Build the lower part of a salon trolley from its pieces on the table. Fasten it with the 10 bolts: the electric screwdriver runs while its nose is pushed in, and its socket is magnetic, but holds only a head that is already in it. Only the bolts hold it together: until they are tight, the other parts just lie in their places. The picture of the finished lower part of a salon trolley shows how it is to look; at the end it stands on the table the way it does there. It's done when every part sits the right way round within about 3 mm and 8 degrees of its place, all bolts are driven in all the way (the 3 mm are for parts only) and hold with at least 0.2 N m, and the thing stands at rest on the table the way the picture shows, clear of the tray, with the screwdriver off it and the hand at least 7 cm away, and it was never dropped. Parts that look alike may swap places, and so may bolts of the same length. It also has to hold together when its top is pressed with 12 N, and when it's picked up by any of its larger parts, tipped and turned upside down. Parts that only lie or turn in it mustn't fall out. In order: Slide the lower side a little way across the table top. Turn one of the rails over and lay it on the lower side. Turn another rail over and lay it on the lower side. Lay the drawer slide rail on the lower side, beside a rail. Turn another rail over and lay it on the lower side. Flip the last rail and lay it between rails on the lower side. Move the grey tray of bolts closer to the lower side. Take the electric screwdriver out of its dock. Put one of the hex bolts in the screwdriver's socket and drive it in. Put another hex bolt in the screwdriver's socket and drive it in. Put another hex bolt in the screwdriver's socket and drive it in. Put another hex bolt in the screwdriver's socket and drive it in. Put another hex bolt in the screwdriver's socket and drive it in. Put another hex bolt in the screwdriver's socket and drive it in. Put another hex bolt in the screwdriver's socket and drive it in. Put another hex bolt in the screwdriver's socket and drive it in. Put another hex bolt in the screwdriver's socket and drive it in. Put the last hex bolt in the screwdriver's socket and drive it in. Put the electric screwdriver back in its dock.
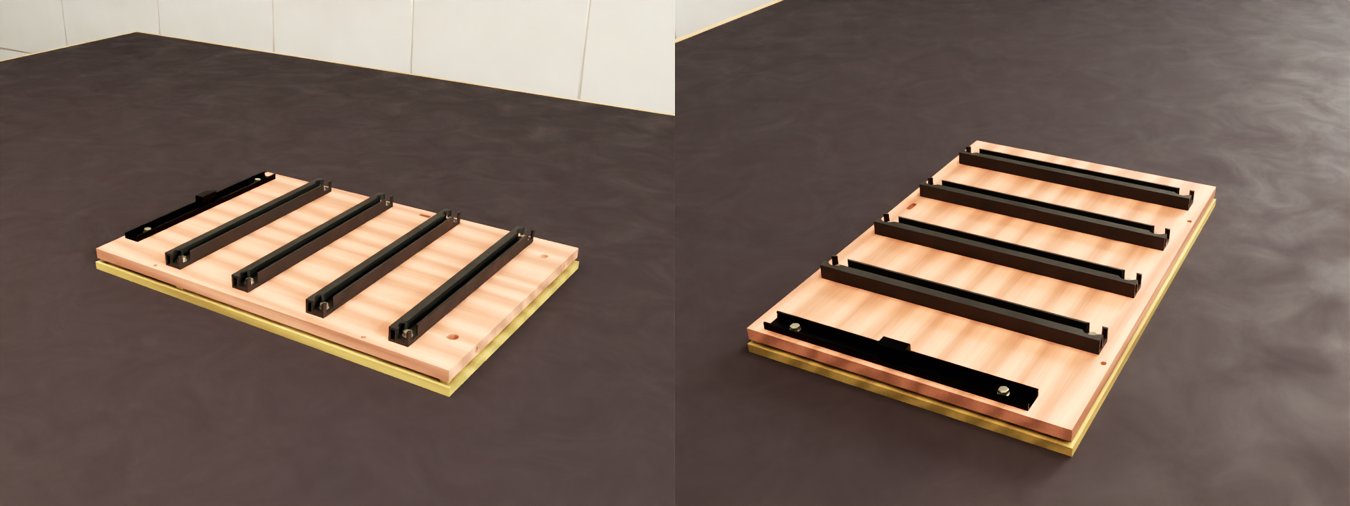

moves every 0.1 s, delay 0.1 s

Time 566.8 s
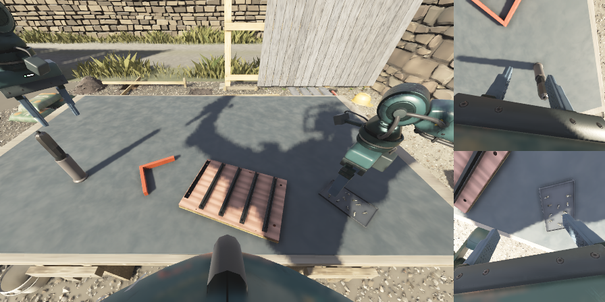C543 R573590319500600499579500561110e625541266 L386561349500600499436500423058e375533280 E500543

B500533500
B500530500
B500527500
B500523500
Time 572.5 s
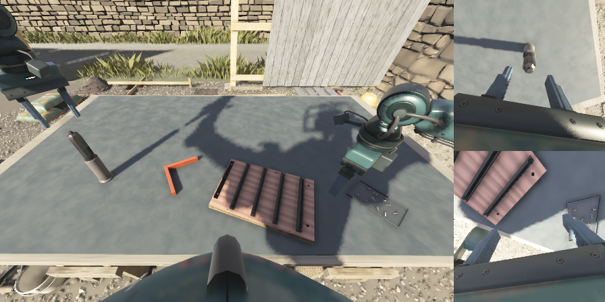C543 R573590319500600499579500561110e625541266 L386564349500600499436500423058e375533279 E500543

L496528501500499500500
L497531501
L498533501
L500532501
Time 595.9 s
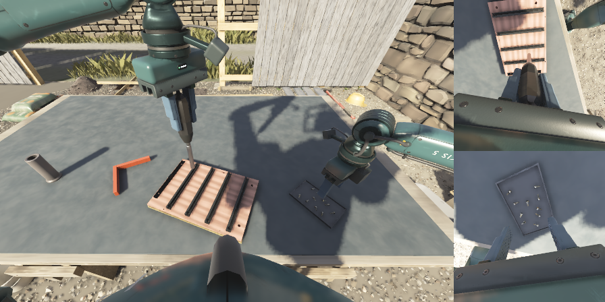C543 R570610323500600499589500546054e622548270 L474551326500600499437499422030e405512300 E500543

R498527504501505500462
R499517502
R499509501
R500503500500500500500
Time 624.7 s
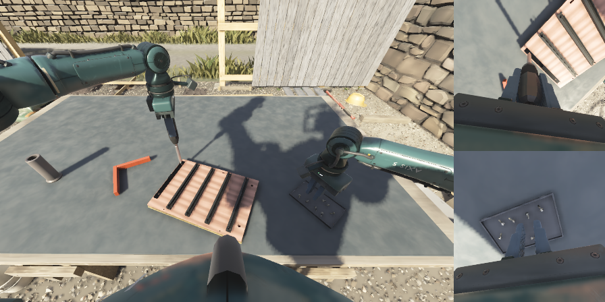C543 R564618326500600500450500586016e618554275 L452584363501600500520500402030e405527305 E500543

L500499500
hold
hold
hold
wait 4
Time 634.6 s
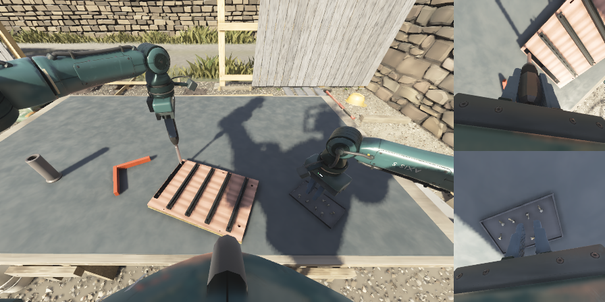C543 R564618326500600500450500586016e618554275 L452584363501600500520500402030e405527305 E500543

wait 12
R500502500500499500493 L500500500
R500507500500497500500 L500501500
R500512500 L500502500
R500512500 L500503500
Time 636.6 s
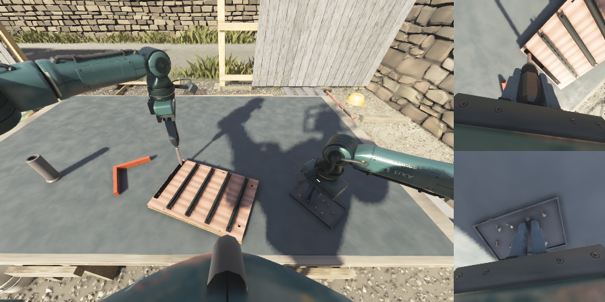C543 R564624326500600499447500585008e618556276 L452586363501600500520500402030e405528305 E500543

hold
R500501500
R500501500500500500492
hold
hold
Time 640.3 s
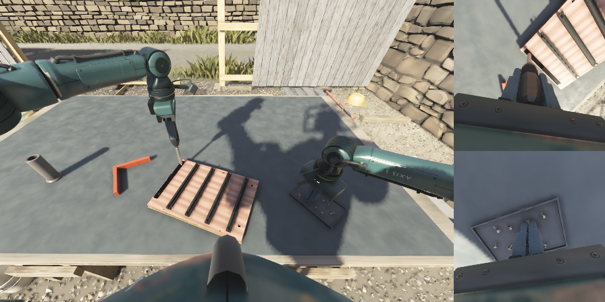C543 R564625327500600500447500585001e617557276 L452586363501600500520500402030e405528305 E500543

R499491500 L500501499
R494485500500500501500 L500503500
R486483499499500503500 L500503500e501498500
R473484499497501506500 L500503500
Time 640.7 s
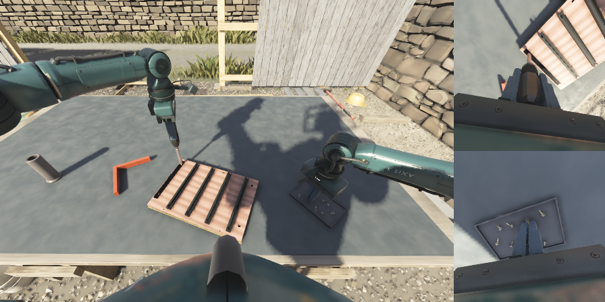C543 R563622326499600500447500585001e618556276 L452587363501600500520500402030e405528305 E500543

R462487499495502509500 L500504500
R451491499493502511500e483504521
R446495499493502513500
R443496499493502514500
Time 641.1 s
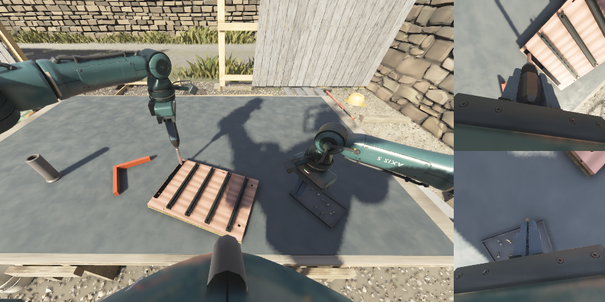C543 R548616326488599493449500586001e613557282 L452587363501600500520500402030e405527305 E500543

R442497498493502514500
R442496499493502513500
R443496499493503513500 L500504500
R443496498493503514500
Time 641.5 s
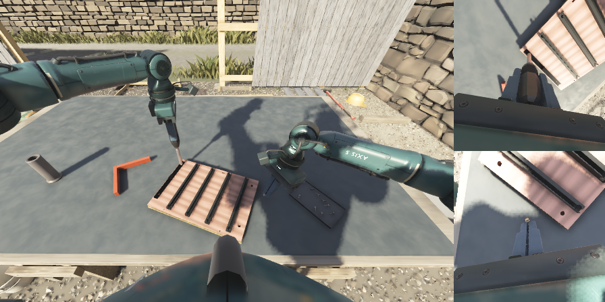C543 R521615325467593483452499588001e600564293 L452587363501600500520500402030e405527305 E500543

R444496499493503514500
R443496499493502514500
R444496499493502514500
R448497498494502513500
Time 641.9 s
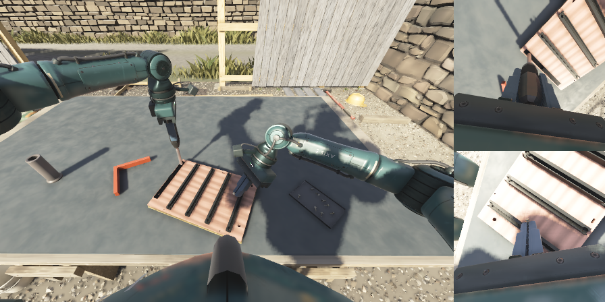C543 R501613325451584476455500589001e590569297 L452587363500600500520500402030e405527305 E500543

R455501498494502511500e475513507 L500504500
R466508499496502508500
R478513500498502505500
R489517500499501503500
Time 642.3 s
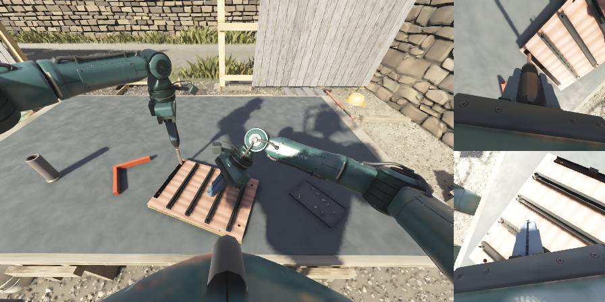C543 R481614324437572471458500591001e578575300 L452587363501600500521500402030e405527305 E500543

R497517501
R500514501
R500508501
R500505500
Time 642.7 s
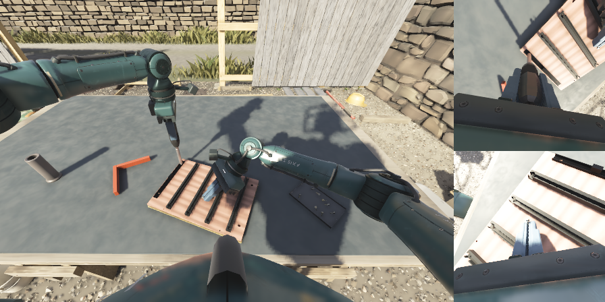C543 R479619324436571470458500591001e577578299 L452587363500600500521500402030e405527305 E500543

L500505500
hold
hold
hold
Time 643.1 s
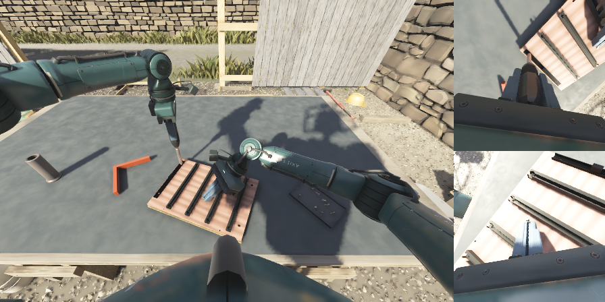C543 R479620324435570471458500591001e577578299 L452587364500600500520500402030e405527305 E500543

hold
hold
L500505500
hold
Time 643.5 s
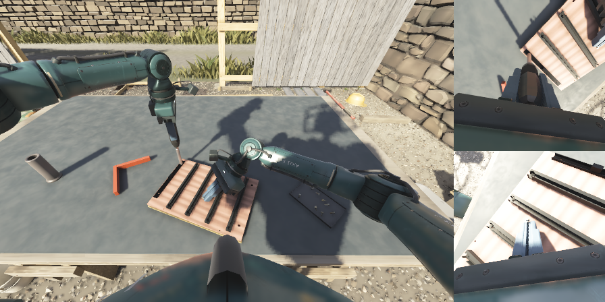C543 R479620324435570471458500591001e577578299 L452587364500600500521500402030e405527305 E500543

hold
hold
hold
L500505500
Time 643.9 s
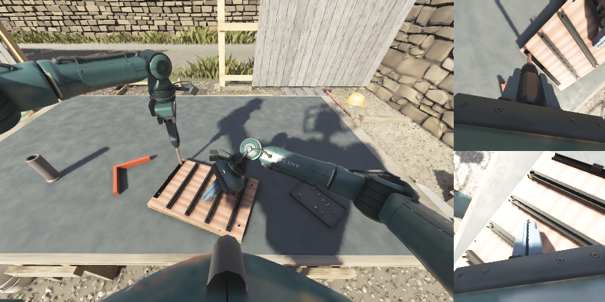C543 R479620324435570471458500591001e577578299 L452587363500600500521500402030e405527305 E500543

hold
hold
hold
hold
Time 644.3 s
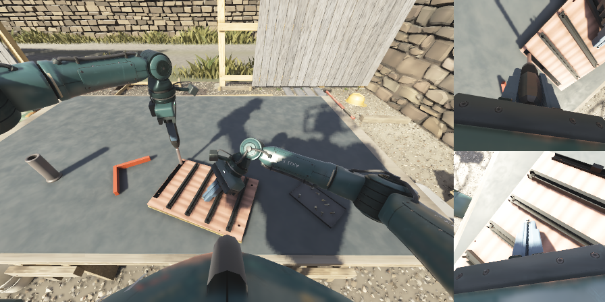C543 R479620324435570471458500591001e577578299 L452587363500600500521500402030e405527305 E500543

hold
hold
L500505500
hold
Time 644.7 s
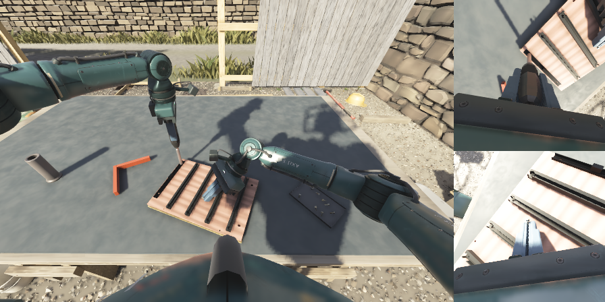C543 R479620324435570471458500591001e577578299 L452587363500600500521500402030e405527305 E500543

hold
hold
L499505500
hold
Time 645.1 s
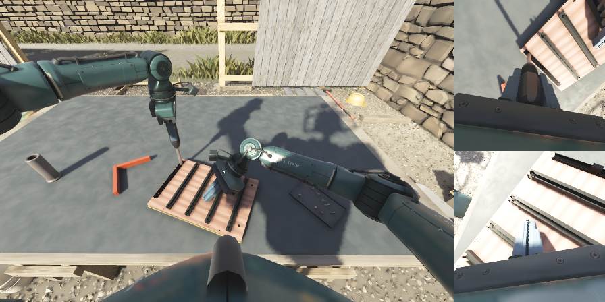C543 R479620324435570471458500591001e577578299 L452587363500600500521500402030e405528305 E500543

hold
hold
hold
hold
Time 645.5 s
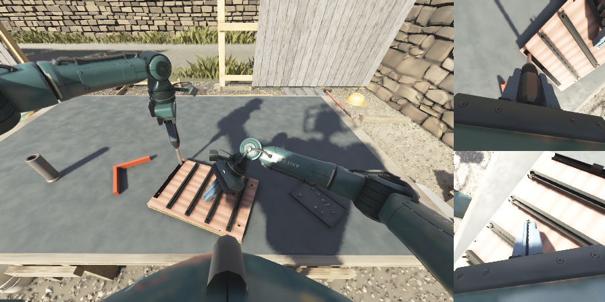C543 R479620324435570471458500591001e577578299 L452588363501600500520500402030e405528305 E500543

hold
hold
L500504500
hold
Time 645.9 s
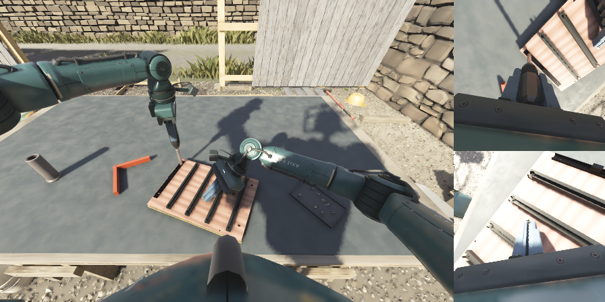C543 R479620324435570471458500591001e577578299 L452588363501600500520500402030e405528305 E500543

hold
hold
hold
hold
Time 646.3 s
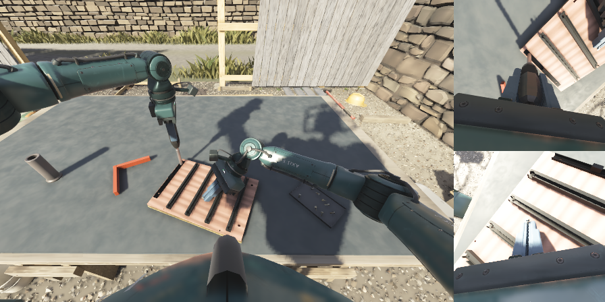C543 R479620324435570471458500591001e577578299 L452588363500600500521500402030e405528305 E500543

hold
hold
hold
hold
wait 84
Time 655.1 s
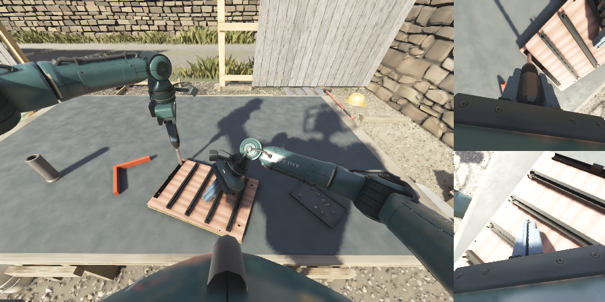C543 R479620324435570471458500591001e577578299 L452588363500600500520500402030e405528305 E500543

hold
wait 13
L500503500
L500500500
L500494500
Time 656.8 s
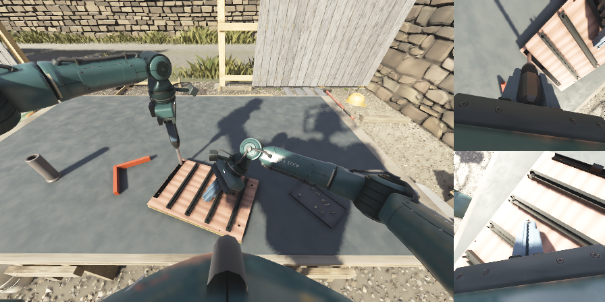C543 R479620324435570471458500591001e577578299 L452588363500600500520500402030e405528305 E500543

L501486499
L506475494
L512472489
R501502499 L521472482e503483498
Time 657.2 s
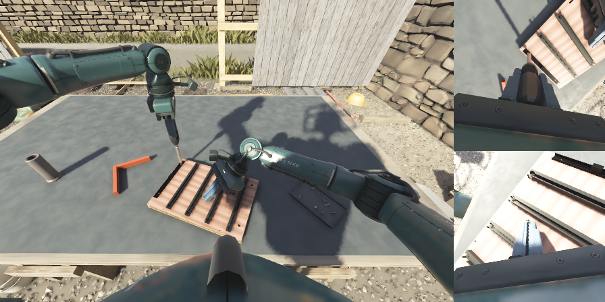C543 R479619324435570470458500591001e577578299 L453582362501600500521500402030e405525305 E500543

R501498499 L529474475
R502491499500502501500 L534475470
R504483500499504504500 L536477467
R508478500499508509500 L536477467e512483500
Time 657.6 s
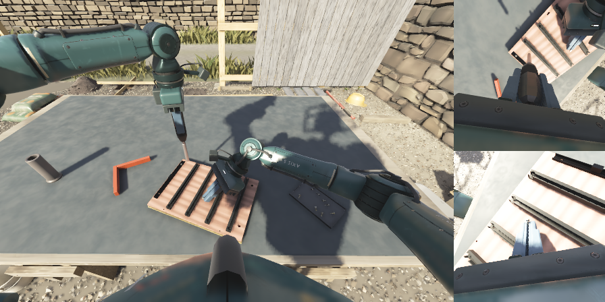C543 R479619324435570471459500591001e578578299 L464572353500600500520500402030e407519304 E500543

R512478500498512514500 L537477467
R515478500497515519500 L537476468
R517479500496518521500 L536477468
R519480501496519522500 L534478469e521482499
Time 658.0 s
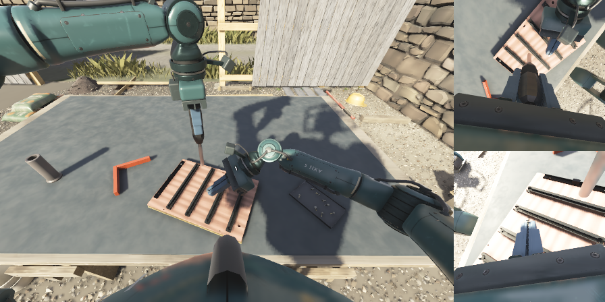C543 R484609324420556481475496597001e589580291 L479562339500600500520500402030e413513304 E500543

R520480501497520523500 L533480470
R519482501497518521500 L528487476
R516485501497515518500 L520496483
R511489501498511513500 L511504490
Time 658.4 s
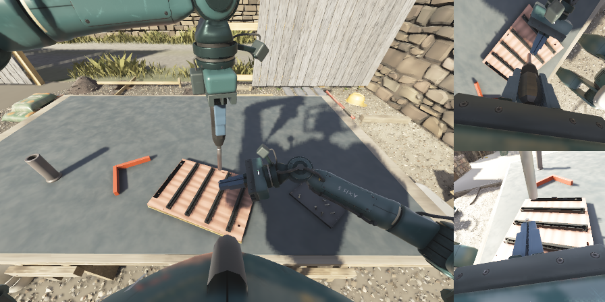C543 R493600324404526506506498600001e603588271 L494554326500600500521500402030e422506304 E500543

R507493500499507508500 L505509495
R504497500500503504500 L502509499
L500506501
R500500500
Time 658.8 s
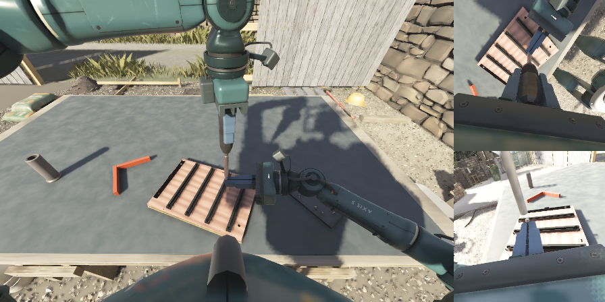C543 R496598324402515514514501599001e604590266 L496558324501600500521500402030e423507305 E500543

hold
L500500500
hold
hold
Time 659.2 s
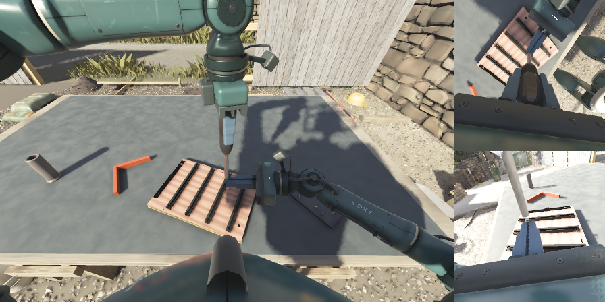C543 R496598324402515514514501599001e604589266 L496558324501600500520500402030e423507305 E500543

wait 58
L500500500
L500502500
L499503500
L499503500500499500500
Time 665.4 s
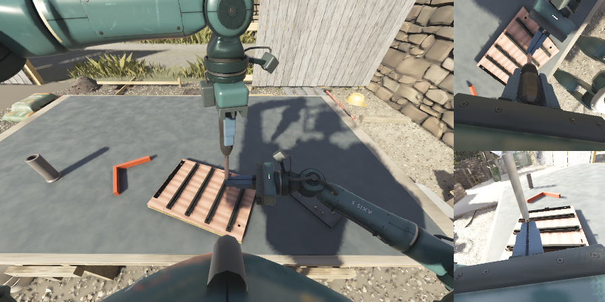C543 R496598324402515514514501599001e604589266 L496559324501600500520500402030e423508305 E500543

L500503500500494500500
L501502500500488500500e501495498
L501501500500484500500
L500500500500485500500
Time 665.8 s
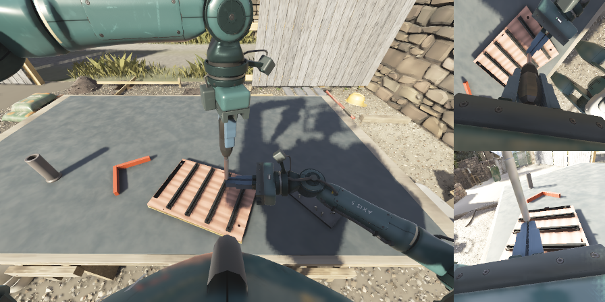C543 R496598324402516514514501599001e604589266 L496560325501600500535500406030e423507305 E500543

L500500500500496500500
L500500500500510500500
L500500500500518500500
L500500500500519500500
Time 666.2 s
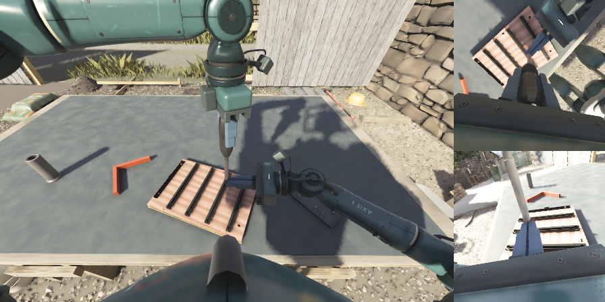C543 R496598324402516514514501599001e604589266 L496560325501600500528500404030e423508305 E500543

L500500500500519500500
R500499500500500501500 L500500499500519500500e499502501
L500500499500520500500
L500500499500520500500
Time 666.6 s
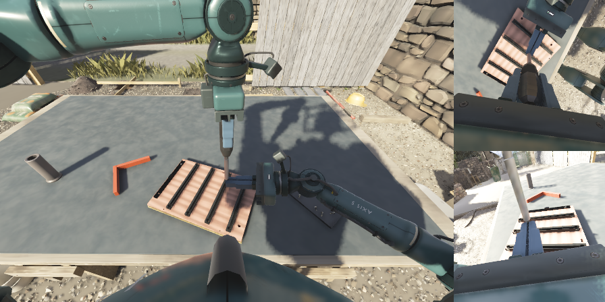C543 R496598324402515514514501599001e604590266 L496560324501600500504500400030e423509306 E500543

L500500500500519500500
L500500500500519500500
L500500500500519500500
L500500499500519500500e499502500
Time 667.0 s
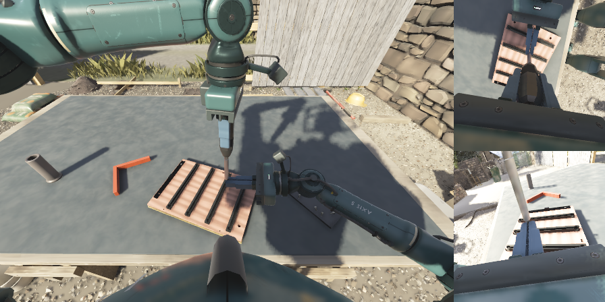C543 R496598325402515514514501599001e604590266 L496560324501600500472500404030e423512307 E500543

L500500499500519500500
L500500499500519500500
L499500500500519500500
L499500500500519500500
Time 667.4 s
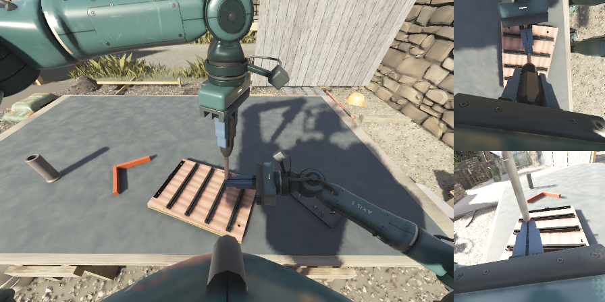C543 R496598325402515514514501599001e604590266 L496560324501600500447500415030e423513307 E500543

L499499500500519500500
L500499500500518500500
L500500500500506500500e501498500
L500500500500493500500
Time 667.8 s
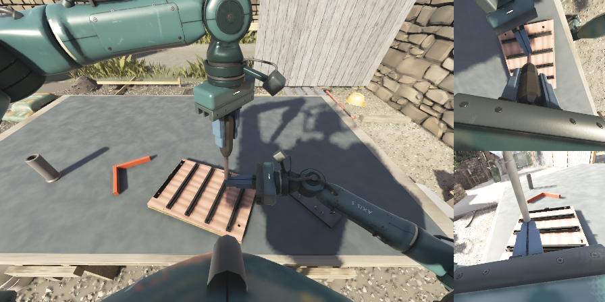C543 R496598324402515514514501599001e604590266 L496560324501600499430500428030e423514307 E500543

L500500500500490500500
hold
hold
hold
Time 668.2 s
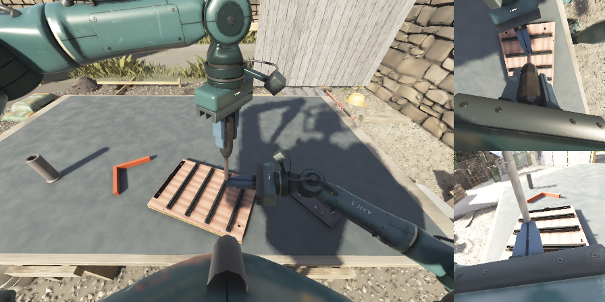C543 R496598324402515514514501599001e604590266 L496561324501600499437500422030e423514307 E500543

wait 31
R500500500500500500514
R500500500500500500508
hold
hold
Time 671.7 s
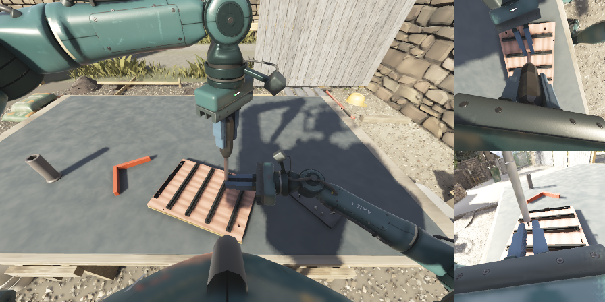C543 R496598325402515514514501599009e604590266 L496561324501600499437500422030e423514307 E500543

hold
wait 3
R501500499
R504499499
R509499499499501499507 L500498499
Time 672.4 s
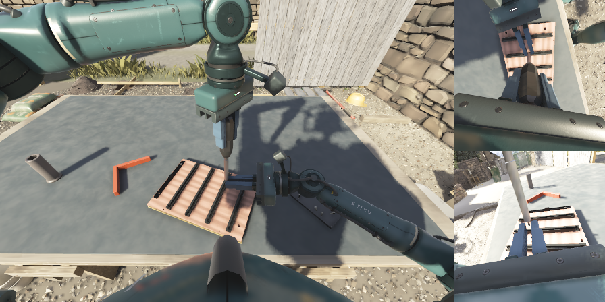C543 R496598324402515514514501599009e604590266 L496561324501600499437500422030e423514307 E500543

R516499498495502498500 L500497499
R521500497489503497500 L499496500
R524502497483504495500 L493498501
R524505498477506492500 L485501501
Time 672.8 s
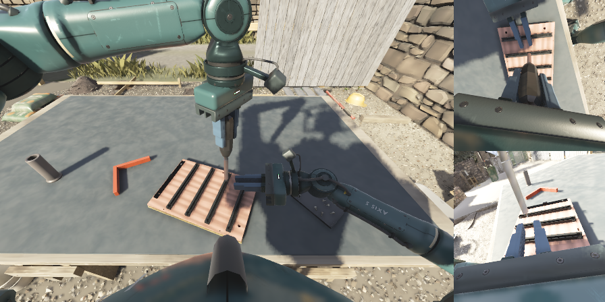C543 R504598323404522515519515597016e611583263 L495560324501600499437500422030e422513307 E500543

R525506498473508491500 L474506502
R525506497471509490500 L463509503
R525507496471511490500 L456511504e461509488
R525507497471513490500 L453513505
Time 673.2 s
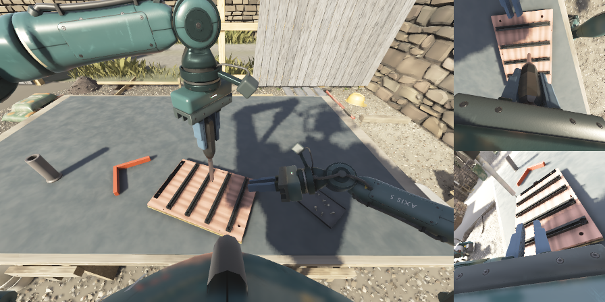C543 R513600322409538515532543584016e617573263 L483563325501600500437500422030e413516305 E500543

R525507497472514490500 L453513505
R525507497473515490500 L452513505e463511481
R525506497473516490500 L452513505
R525506497474518490500 L453514505
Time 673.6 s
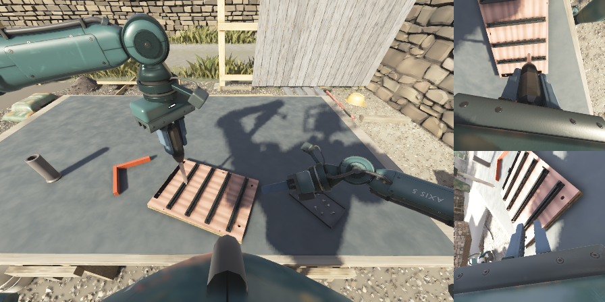C543 R524603321419557514554565553016e622563262 L463569328501600499437500422030e397521298 E500543

R526506497475519489500 L455515505
R526506496476520489500 L457515504
R526506497477521489500 L465517503e479509481
R526506497479522489500 L475519502
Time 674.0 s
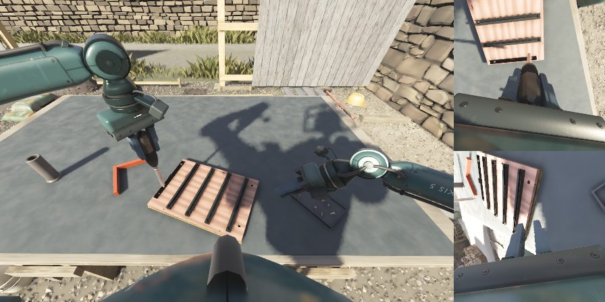C543 R535606320432573511573567511016e624557261 L445576329501600499437500422030e384527289 E500543

R526506497480523489500 L486518501
R526506496481524489500 L494515501
R527505497482526488500 L499510501
R527505497483526488500 L500505500
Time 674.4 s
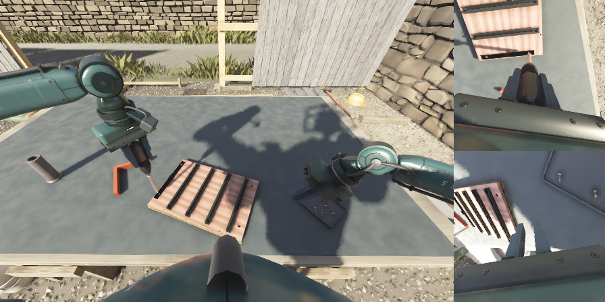C543 R545609318448585509579552467016e626554260 L440583330501600499437500422030e379531285 E500543

R527505496485527488500
R526505496487527488500
R526504496488528488500 L501499500
R526504497489528488500
